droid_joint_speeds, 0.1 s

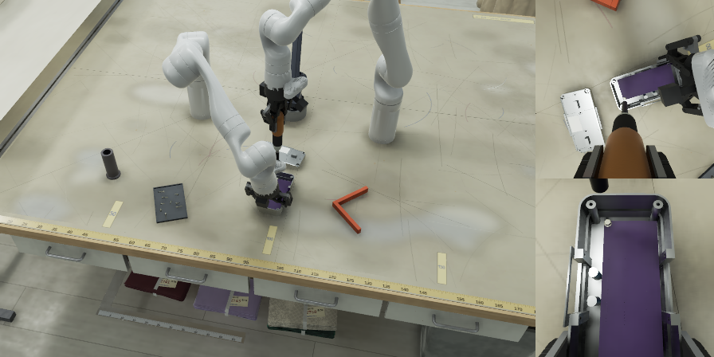R joints 17 65 -36 65 17 73 -53, 467 15 31, -37 5 -93, 12 99 0, 79. L joints 57 19 14 92 -5 69 -107, 357 13 260, 0 0 -100, 91 -42 0, 36. Camera 1592 259 1328, -68 -15 -72, -21 98 -1

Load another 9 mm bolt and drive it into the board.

[0.00, -0.02, 0.00, 0.00, -0.01, 0.02, 0.00, 0.00, 0.00, -0.01, 0.00, -0.04, 0.00, 0.05, -0.01, 0.99]
